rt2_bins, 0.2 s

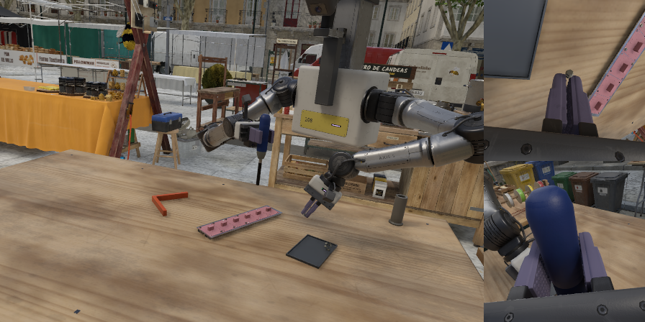R 479 46 293, 26 96 1, 96 -26 1, 31. L 422 193 91, 34 -36 -87, 29 -84 46, 3. Base. Camera 1240 689 501, -69 -66 -28, -71 70 9

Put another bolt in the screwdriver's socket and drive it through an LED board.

0 128 128 128 128 128 128 255 130 99 132 157 73 83 240 128 128 128
